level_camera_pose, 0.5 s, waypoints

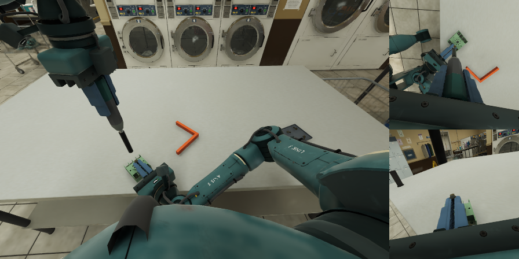R -185 431 255, -73 8 68, 68 0 73, 4. L -187 193 261, -1 100 0, 12 1 99, 28. Base. Head -17 46. Camera 498, 0 72 70, 100 0 0
R454608314427508568568500573004 L453548315499600500512501599028 B500500500 E500500

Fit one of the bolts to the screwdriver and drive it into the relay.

R454607314427499568568499573004 L453548315499600500512500599000
